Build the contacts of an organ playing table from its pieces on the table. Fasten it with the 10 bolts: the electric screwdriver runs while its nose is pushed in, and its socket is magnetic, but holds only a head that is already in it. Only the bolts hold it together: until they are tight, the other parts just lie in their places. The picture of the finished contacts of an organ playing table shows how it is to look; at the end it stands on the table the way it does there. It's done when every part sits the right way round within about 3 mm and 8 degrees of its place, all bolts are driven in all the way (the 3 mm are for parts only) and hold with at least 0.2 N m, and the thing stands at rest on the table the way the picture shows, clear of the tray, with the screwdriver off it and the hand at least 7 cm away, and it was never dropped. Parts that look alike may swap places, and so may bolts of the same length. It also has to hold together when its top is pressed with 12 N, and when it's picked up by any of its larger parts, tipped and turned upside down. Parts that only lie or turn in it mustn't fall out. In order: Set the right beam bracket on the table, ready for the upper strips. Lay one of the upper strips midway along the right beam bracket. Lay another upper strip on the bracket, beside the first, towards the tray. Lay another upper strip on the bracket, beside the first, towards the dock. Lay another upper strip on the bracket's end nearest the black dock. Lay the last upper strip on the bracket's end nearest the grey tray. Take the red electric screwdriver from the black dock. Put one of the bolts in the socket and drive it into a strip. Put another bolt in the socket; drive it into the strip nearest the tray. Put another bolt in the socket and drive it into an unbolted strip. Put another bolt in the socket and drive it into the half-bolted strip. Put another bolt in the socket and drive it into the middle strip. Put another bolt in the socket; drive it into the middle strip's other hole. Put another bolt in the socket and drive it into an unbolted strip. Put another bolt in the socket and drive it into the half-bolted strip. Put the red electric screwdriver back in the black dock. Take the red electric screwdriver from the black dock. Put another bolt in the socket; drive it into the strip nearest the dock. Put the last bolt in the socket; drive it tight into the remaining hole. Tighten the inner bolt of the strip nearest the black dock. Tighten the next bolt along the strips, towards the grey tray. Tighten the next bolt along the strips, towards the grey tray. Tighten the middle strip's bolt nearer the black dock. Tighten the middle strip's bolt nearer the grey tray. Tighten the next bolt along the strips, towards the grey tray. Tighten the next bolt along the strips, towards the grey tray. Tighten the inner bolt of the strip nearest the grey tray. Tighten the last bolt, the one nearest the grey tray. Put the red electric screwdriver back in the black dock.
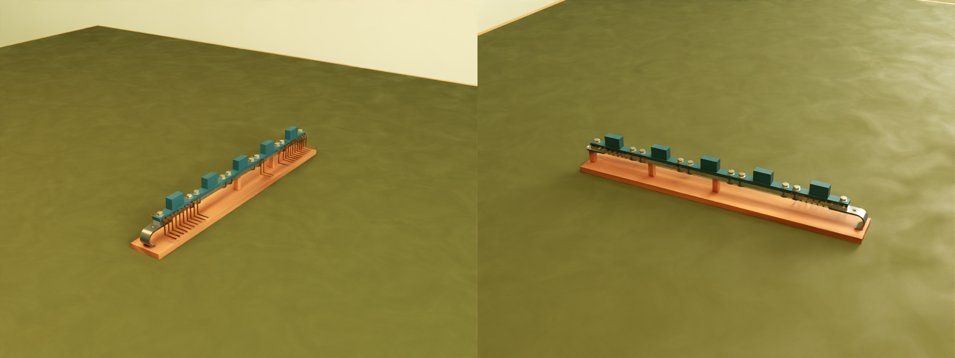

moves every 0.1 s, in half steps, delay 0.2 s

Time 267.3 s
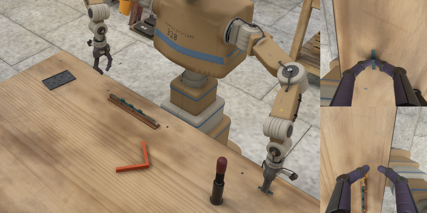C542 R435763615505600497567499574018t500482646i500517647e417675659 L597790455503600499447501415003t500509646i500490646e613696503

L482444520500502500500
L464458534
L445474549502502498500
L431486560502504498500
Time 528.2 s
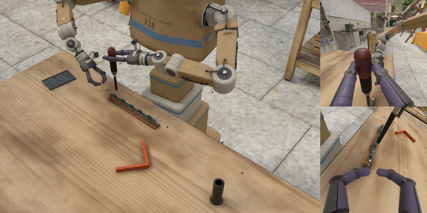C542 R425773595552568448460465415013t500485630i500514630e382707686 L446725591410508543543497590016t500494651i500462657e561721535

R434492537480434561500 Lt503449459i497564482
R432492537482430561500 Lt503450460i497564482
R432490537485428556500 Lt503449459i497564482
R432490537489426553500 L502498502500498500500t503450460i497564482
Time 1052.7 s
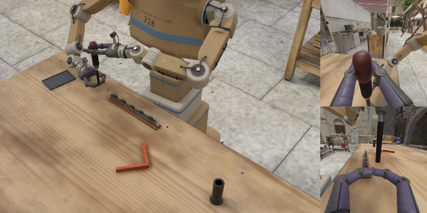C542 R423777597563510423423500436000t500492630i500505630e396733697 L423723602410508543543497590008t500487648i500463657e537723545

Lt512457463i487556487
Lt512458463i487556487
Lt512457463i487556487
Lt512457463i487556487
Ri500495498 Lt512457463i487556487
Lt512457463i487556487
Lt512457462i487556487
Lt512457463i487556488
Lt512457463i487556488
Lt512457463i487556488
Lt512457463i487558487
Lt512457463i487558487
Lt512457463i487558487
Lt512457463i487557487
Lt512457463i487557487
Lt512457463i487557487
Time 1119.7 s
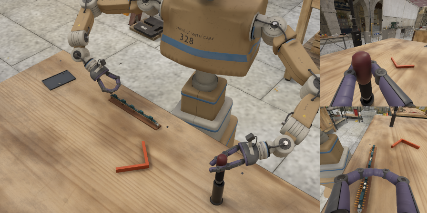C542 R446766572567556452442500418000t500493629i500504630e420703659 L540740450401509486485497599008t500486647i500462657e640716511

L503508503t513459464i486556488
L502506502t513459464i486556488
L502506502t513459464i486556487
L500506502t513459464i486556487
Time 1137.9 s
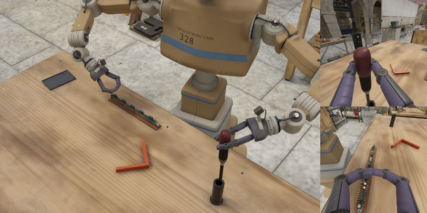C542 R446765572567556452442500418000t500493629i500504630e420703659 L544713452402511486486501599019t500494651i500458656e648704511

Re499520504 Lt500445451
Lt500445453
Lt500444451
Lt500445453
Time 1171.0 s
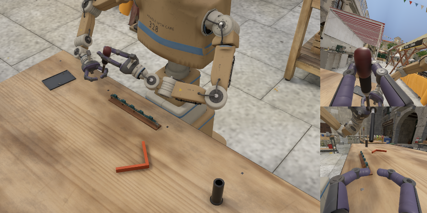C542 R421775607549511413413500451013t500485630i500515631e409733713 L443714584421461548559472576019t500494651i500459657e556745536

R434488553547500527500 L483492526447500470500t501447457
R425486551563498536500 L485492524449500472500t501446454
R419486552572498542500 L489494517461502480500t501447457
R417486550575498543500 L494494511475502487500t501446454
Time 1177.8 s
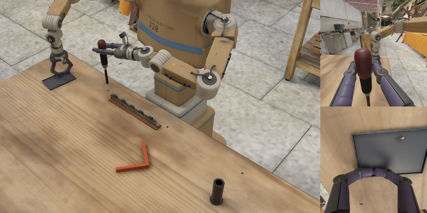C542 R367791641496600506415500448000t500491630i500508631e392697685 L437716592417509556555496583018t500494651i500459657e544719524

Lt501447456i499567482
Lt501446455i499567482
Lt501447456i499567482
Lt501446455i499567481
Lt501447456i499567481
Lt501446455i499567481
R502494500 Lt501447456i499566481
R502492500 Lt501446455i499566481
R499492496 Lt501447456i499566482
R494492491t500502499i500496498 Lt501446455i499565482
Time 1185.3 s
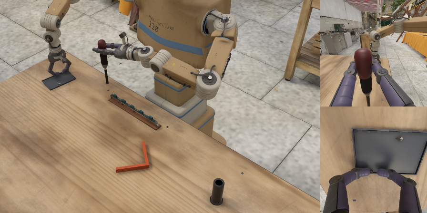C542 R365790640495600505422500437014t500485630i500515630e392697684 L437716592417509556555496583017t500494651i500460657e544719524

Lt501446455i499565482
Lt501447456i499565482
Rt500499502 Lt501446455i499565482
Rt500498502 Lt501447456i499565482
Lt501446455i499565482
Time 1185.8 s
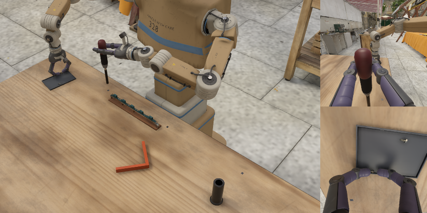C542 R366791641495600505426500432013t500485629i500515630e392697685 L437716592417509556555496583016t500494651i500461657e544719524

Rt500498502 Lt501447456i499565483
Rt500498503 Lt501446455i499565483
Rt500503502i500495500 Lt501447456i499565483
Rt500504501 Lt501446455i499566483
Lt501447456i499566482
Rt500503501i500495500 Lt501446455i499566482
Ri500495500 Lt501447456i499567482
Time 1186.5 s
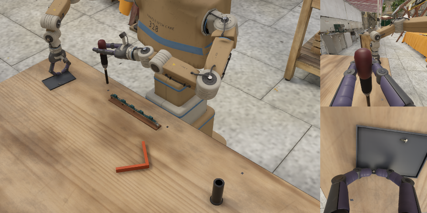C542 R366791641495600505426500432006t500489629i500511630e392697685 L437716592417509556555496583018t500494651i500460657e544719524

Rt500502501i500501500 Lt501446455i499566482
Rt500502501i500501499 Lt501447456i499565482
Rt500502501 Lt501446455i499565482
Rt500502502 Lt501447456i499565482
Rt500500502 Lt501446455i499565482
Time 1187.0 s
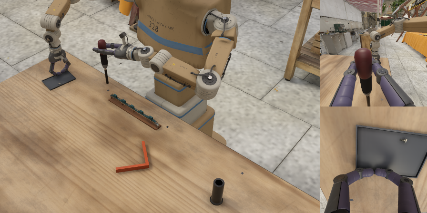C542 R365791641495600505426500432002t500492628i500511631e392697685 L437716592417509556555496583017t500494651i500461657e544719524

Rt500498501i500496498 Lt501447456i499565482
Rt500498500i500494497 Lt501446455i499565483
Rt500499500 Lt501447456i499565483
Lt501446455i499565483
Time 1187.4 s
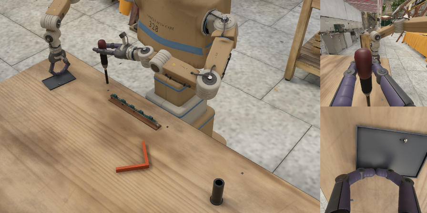C542 R365791641495600505426500432000t500495628i500512631e392697685 L437716592417509556555496583016t500494651i500461657e544719524

Lt501447456i499566483
Lt501447455i499566482
Lt501447456i499566482
Lt501447455i499567482
R504494499 Lt501447456i499566482
R505492497 Lt501447455i499566482
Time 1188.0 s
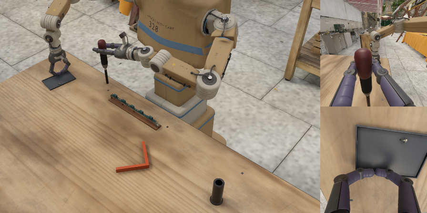C542 R365791641495600505426500432000t500494627i500510630e392697685 L437716592417509556555496583016t500494651i500461657e544719524

R506494489 Lt501447456i499565482
R507496486i500499500 Lt501447455i499565482
R506498491i500501500 Lt501447456i499565482
R505500495t500498499i500502500 Lt501447455i499565482
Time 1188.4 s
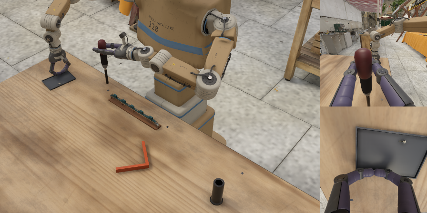C542 R366790639495600505426500432000t500493628i500508629e392697684 L437716592417509556555496583016t500494651i500461657e544719524

Rt500493501i500506501 Lt501447456i499565482
R502496502 Lt501447455i499565483
R499492504t500495501i500504500 Lt501447456i499565483
R499488504 Lt501447455i499565483
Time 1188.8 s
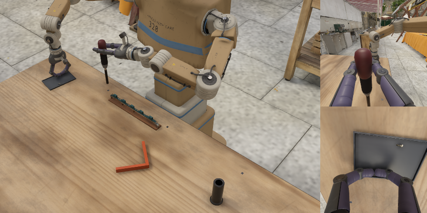C542 R366791638495600505426500433003t500491628i500510630e392697682 L437716592417509556555496583016t500494651i500461657e544719524

R499486504t500499500i500501500 Lt501447456i499566483
R499488504t500499501 Lt501447455i499566482
Rt500499501 Lt501447456i499566482
R502494502t500499501 Lt501447455i499567482
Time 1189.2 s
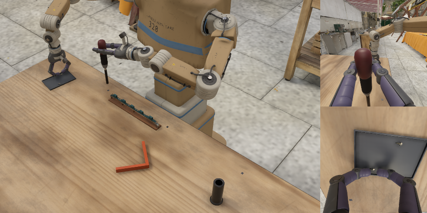C542 R366789639495600505426500432011t500486629i500514630e392697683 L437716592417509556555496583017t500494651i500460657e544719524

Lt501447456i499566482
Lt501447455i499565482
Lt501447456i499565482
Lt501447455i499565482
Lt501447456i499565482
Lt501447455i499565482
Lt501447456i499565483
Lt501447455i499565483
Lt501447456i499565483
Lt501447455i499566483
Lt501447456i499566482
Lt501447455i499566482
Lt501447456i499567482
Lt501447455i499566482
Lt501447456i499565482
Lt501447455i499565482
Lt501447456i499565482
Lt501447455i499565482
Lt501447456i499565482
Lt501447455i499565483
Lt501447456i499565483
Lt501447455i499565483
Lt501447456i499566483
Lt501447455i499566482
Lt501447456i499566482
Lt501447455i499567482
Lt501447456i499566482
Lt501447455i499565482
Lt501447456i499565482
Lt501447455i499565482
Lt501447456i499565482
Lt501447455i499565482
Lt501447456i499565482
Lt501447455i499565483
Lt501447456i499565483
Lt501447455i499565483
Lt501447456i499566483
Lt501447455i499566482
Lt501447456i499566482
Lt501447455i499566482
Lt501447456i499566482
Lt501447455i499565482
Lt501447456i499565482
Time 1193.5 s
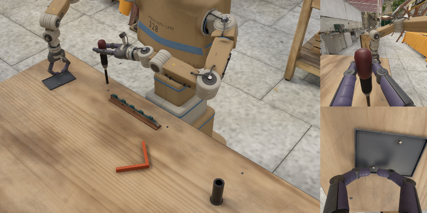C542 R365789639495600505426500433013t500485630i500514630e392696683 L437716592417509556555496583016t500494651i500461657e544719524

Lt501447455i499565482
Lt501447456i499565482
R504494499500496500500 Lt501447455i499565483
R504490499500490500500 Lt501447456i499565483
R504490501500470500500 Lt501447455i499565483
R504492501500444500500 Lt501447456i499566483
R502494502500426500500 Lt501447455i499566482
R502494500500418500500 Lt501447456i499566482
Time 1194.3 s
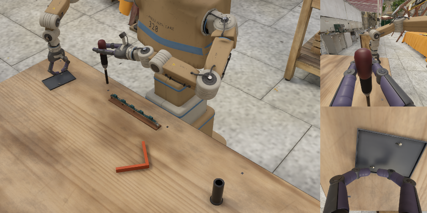C542 R366788638495600505433500425013t500485630i500514630e392696684 L437716592417509556555496583017t500494651i500460657e544719524

R502496500500414500500e502486489 Lt501447455i499566482
R504496499500414500500 Lt501447456i499566482e498500500
R504496501500412500500e500492492 Lt501447455i499565482
R504492499498410500500 Lt501447456i499565482e500492502
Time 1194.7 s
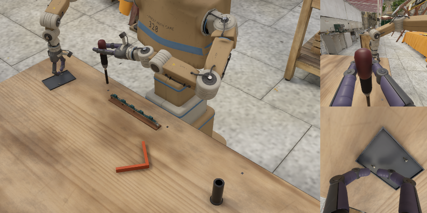C542 R367787637493600501484500401013t500485630i500514630e392693683 L437716592417509556555496583016t500494651i500461657e544719524

R505500503500410500500e499508496 Lt501447455i499565482
R502492498500410502500 Lt501447456i499565482
R505500503500414502500e499512494 Lt501447455i499565482
R503494497500412500500 Lt501447456i499565483
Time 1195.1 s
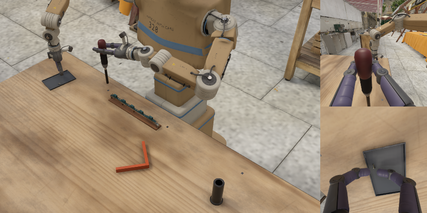C542 R370787636494600496547499412013t500485630i500514630e393691682 L437715592417509556555496583016t500494651i500461657e544719524

R504498501500414500500e500506492 Lt501447455i499565483
R504500501500414500500 Lt501447456i499565483e496506499
R502496502500414500500 Lt501447455i499566483
R502496502500414500500 Lt501447456i499566482
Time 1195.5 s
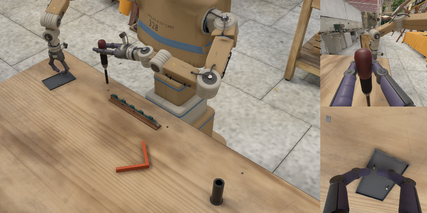C542 R373787638497600494590500456013t500485630i500514630e393692682 L437716592417509556555496583017t500494651i500460657e545718525

R502492498498414500500 Lt501447455i499566482
R506498501500414500500e501504494 Lt501447456i499567482
R504498501500414502500 Lt501447455i499566482e498498500
R502496502500414502500e499504494 Lt501447456i499566482
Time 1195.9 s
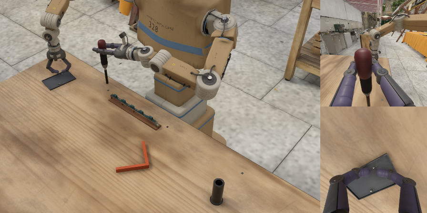C542 R374787640501600493598500518013t500485630i500514630e393692682 L437716592417509556555496583016t500494651i500461657e544719524

R502492498498412500500 Lt501447455i499566482
R505500503500412500500 Lt501447456i499566482
R502496500500410500500e501504494 Lt501447455i499566482
R503494497500410500500 Lt501447456i499565482
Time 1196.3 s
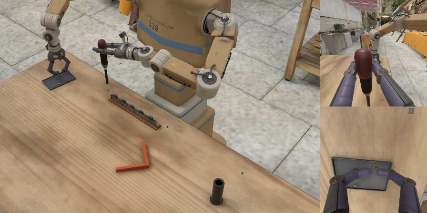C542 R373787643505600496570500572013t500485630i500514630e393692682 L437716592417509556555496583016t500494651i500461657e544718525

R504496501500412500500 Lt501447455i499565482
R502494500500412500500e499504494 Lt501447456i499565482
R504498501500412500500 Lt501447455i499565482e501494504
R504498501500414500500e499504494 Lt501447456i499565482
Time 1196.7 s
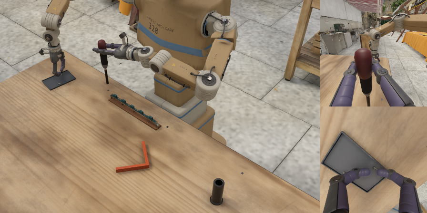C542 R371787644507600499512500599013t500485630i500514630e393691682 L437716592417509556555496583016t500494651i500461657e544719524

R502494498498412500500 Lt501447455i499565482
R505500503500412500500 Lt501447456i499565483
R502494500500422502500 Lt501447455i499565483
R504496499500440502500 Lt501447456i499565483
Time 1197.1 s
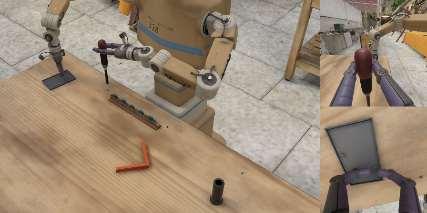C542 R369788645506600504451500587013t500485630i500514630e393692682 L437716592417509556555496583016t500494651i500461657e544719524

R504496499500460500500 Lt501447455i499566483
Lt501447456i499566482
Lt501447455i499566482
Lt501447456i499566482
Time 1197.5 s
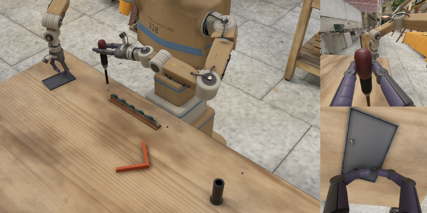C542 R367787643503600506418499557013t500485630i500514630e393690681 L437716592417509556555496583017t500494651i500460657e544719524

Lt501447455i499566482
Lt501447456i499565482
Lt501447455i499565482
Lt501447456i499565482
Lt501447455i499565482
Lt501447456i499565482
Lt501447455i499565483
Lt501447456i499565483
Lt501447455i499565483
Lt501447456i499566483
Lt501447455i499566482
Lt501447456i499566482
Lt501447455i499567482
Lt501447456i499566482
Lt501447455i499566482
Lt501447456i499566482
Lt501447455i499566482
R502500502 Lt501447456i499566482
R504502501 Lt501447455i499565482
R504506501498502500500 Lt501447456i499565482
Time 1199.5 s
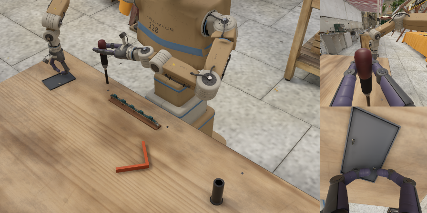C542 R367787643503600506417499556013t500485630i500514630e393690681 L437716592417509556555496583016t500494651i500461657e544719524

R505506503498504500500 Lt501447455i499565482
R503506503 Lt501447456i499565482
R502502502 Lt501447455i499565482
Lt501447456i499565482
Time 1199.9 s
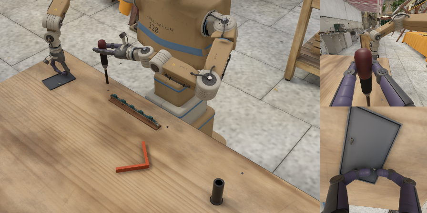C542 R367789644504600505418500557013t500485630i500514630e393691681 L437716592417509556555496583016t500494651i500461657e544719524

Lt501447455i499565482
Lt501447456i499565482
Lt501447455i499565483
Lt501447456i499565483
Lt501447455i499565483
Lt501447456i499566483
Rt500505500i500496501 Lt501447455i499566482
Lt501447456i499566482
Rt500505500i500495500 Lt501447455i499567482
Rt500504500i500495500 Lt501447456i499566482
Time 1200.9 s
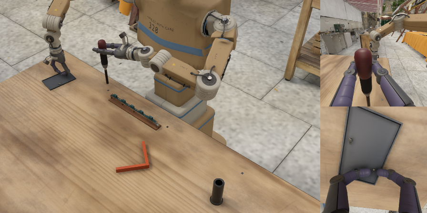C542 R367790644503600505418500558011t500486630i500514630e393692681 L437716592417509556555496583017t500494651i500460657e544719524

Rt500503500i500495500 Lt501447455i499565482
Rt500503500i500495500 Lt501447456i499565482
Rt500500499i500498498 Lt501447455i499565482
Rt500502497i500495496 Lt501447456i499565482
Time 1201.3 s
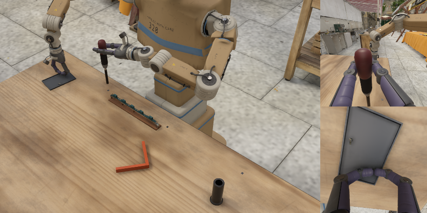C542 R367790644503600505418500558001t500491630i500509631e393692681 L437716592417509556555496583016t500494651i500461657e544719524

Lt501447455i499565482
Rt500503499 Lt501447456i499565482
Ri500497499 Lt501447455i499565482
Lt501447456i499565482
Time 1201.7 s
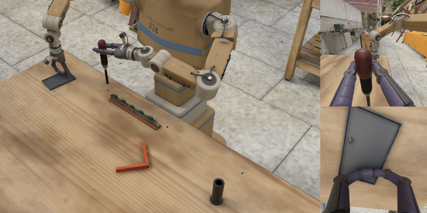C542 R367790644503600505418500558000t500492629i500506629e393692681 L437716592417509556555496583016t500494651i500461657e544719524

Lt501447455i499565483
Rt500502499i500496499 Lt501447456i499565483
Lt501447455i499565483
Lt501447456i499566483
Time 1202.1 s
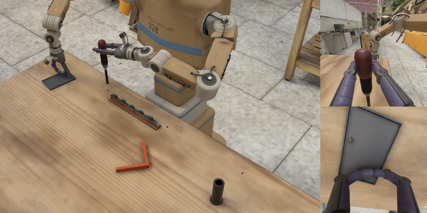C542 R367790644503600505418500558000t500493629i500506629e393692681 L437716592417509556555496583016t500494651i500461657e544719524

Lt501447455i499566482
Lt501447456i499566482
Lt501447455i499567482
Lt501447456i499566482
Lt501447455i499566482
R504496499 Lt501447456i499566482
R504494499 Lt501447455i499565482
R509492492i500496498 Lt501447456i499565482
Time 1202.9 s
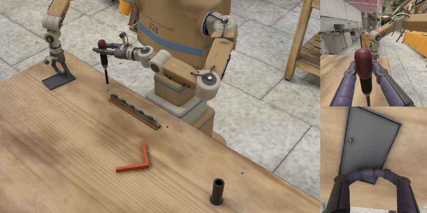C542 R367790644503600505418500558000t500493629i500505630e393692681 L437716592417509556555496583016t500494651i500461657e544719524

R511492485 Lt501447455i499565482
R514494481 Lt501447456i499565482
R516496480 Lt501447455i499565482
R515500485t500501499i500498498 Lt501447456i499565482
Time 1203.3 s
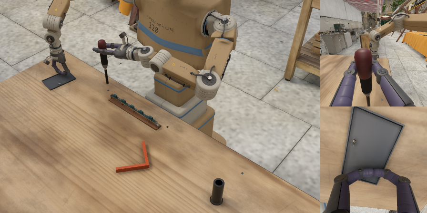C542 R368789642503600505418500558000t500493629i500506630e393691680 L437716592417509556555496583016t500494651i500461657e544719524

R510504492t500497500i500503500 Lt501447455i499565482
R507504496t500493501i500508501 Lt501447456i499565482
R504502499t500493501i500509501 Lt501447455i499565482
R504500499 Lt501447456i499565482
